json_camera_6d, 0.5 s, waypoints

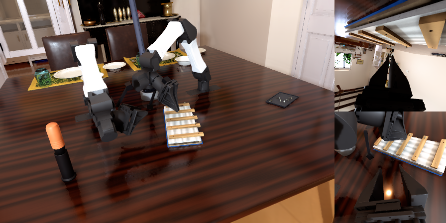R -101 -3 984, 67 13 73, 66 32 -68, 45. L 40 -9 1033, 70 66 -28, 64 -40 66, 6. Camera 542, -7 -88 -46
{"right": {"position": [-0.101, -0.003, 0.984], "rotation": [0.323, -0.938, -0.127, 0.664, 0.320, -0.675], "gripper": 0.045}, "left": {"position": [0.040, -0.009, 1.033], "rotation": [-0.324, 0.639, 0.697, 0.639, -0.396, 0.660], "gripper": 0.006}}

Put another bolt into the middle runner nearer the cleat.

{"right": {"position": [-0.101, -0.003, 0.984], "rotation": [0.323, -0.938, -0.126, 0.665, 0.319, -0.675], "gripper": 0.045}, "left": {"position": [0.010, 0.008, 1.047], "rotation": [-0.295, 0.655, 0.696, 0.687, -0.361, 0.631], "gripper": 0.000}}
